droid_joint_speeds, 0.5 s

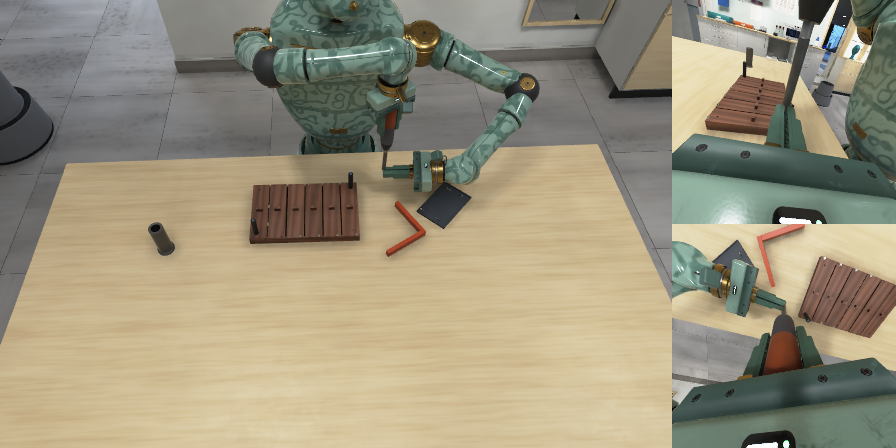R joints 132 -10 -84 70 -109 124 11, 439 120 299, 0 0 -100, 50 -87 0, 34. L joints 82 66 -93 111 -23 56 -126, 439 129 127, -9 -99 -9, -100 9 0, 3. Torso joints 193. Base. Camera 1361 -21 1190, -58 0 -82, 2 100 -1

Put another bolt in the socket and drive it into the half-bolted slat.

[0.00, 0.00, 0.00, 0.00, 0.00, 0.00, 0.00, 1.00, -0.01, 0.00, 0.00, -0.01, 0.00, 0.01, 0.00, 0.95, 0.000, 0.000, 0.000, 0.000]
